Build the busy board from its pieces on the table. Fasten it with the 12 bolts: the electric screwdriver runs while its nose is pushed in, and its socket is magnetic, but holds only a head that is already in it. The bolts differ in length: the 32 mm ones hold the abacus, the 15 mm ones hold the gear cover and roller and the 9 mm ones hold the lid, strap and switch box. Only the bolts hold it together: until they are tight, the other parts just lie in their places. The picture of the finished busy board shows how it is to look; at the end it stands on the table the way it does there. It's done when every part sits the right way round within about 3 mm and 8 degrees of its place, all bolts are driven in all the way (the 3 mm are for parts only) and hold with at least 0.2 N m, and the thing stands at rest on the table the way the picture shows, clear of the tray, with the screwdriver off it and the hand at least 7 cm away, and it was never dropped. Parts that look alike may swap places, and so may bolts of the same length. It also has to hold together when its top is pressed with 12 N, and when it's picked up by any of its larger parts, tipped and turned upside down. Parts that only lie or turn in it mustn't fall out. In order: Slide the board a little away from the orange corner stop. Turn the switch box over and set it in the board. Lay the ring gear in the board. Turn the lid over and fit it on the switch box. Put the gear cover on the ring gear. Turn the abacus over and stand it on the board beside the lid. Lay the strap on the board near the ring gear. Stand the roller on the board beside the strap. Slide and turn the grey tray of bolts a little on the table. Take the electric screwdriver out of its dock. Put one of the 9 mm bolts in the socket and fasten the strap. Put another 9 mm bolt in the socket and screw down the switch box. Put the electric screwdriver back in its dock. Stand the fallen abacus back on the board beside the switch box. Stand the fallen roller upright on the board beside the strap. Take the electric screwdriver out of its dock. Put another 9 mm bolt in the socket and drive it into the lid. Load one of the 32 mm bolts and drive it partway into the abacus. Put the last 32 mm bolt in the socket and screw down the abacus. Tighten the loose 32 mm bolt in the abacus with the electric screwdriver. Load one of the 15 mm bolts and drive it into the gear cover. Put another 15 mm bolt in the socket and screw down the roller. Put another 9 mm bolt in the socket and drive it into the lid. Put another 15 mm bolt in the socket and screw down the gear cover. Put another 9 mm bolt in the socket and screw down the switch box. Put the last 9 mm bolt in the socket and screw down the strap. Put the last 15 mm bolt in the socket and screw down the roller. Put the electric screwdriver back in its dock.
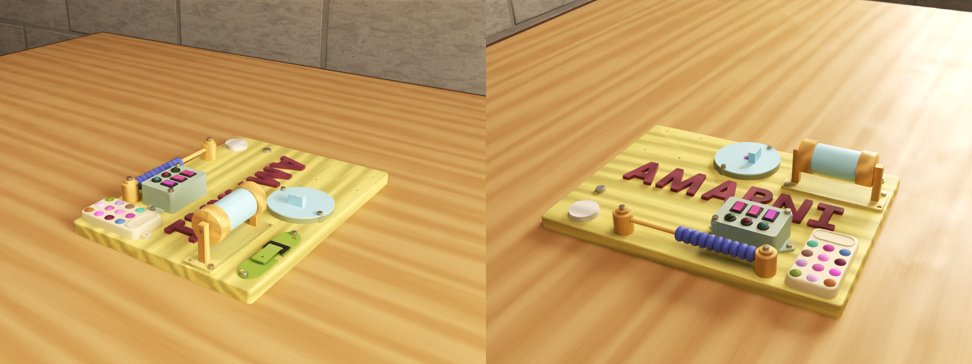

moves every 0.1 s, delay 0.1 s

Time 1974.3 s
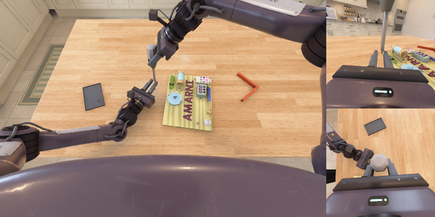C562 R491611364439579499500501600034e586545311 L493643365550500587587501450016e405601276 E500562

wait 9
R501497499
R500496499
R500493499
R500488498e497492501
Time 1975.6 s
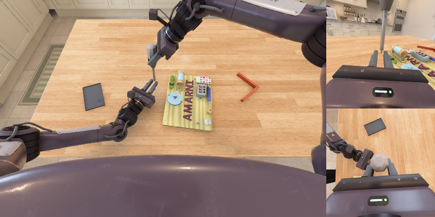C562 R491611364439579499500501600034e586545311 L493643365550500587587501450016e405601276 E500562

R500486498 Le501499503
R501488499e497493500
R501493499
R500493499
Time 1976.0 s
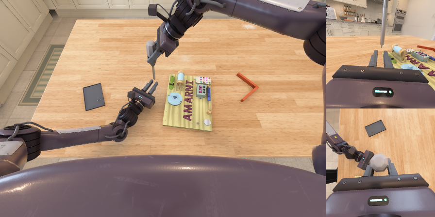C562 R491607364439579499500501600034e586543311 L493644365550500587587501450016e406601276 E500562

hold
hold
R501498499
hold
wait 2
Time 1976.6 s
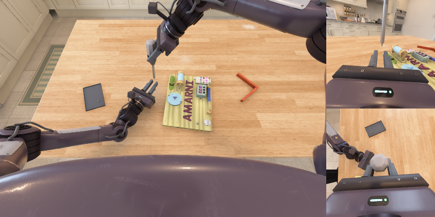C562 R490606364439579499500501600034e586542311 L493644365550500587587501450016e406601276 E500562

hold
hold
hold
hold
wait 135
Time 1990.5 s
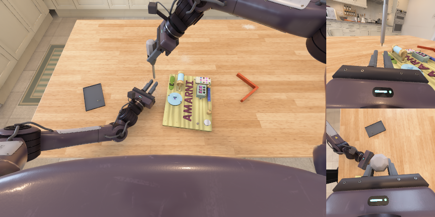C562 R490606364439579499500501600034e586542311 L493644365550500587587501450016e406601276 E500562

hold
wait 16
R506498499
R513498499
R524498499
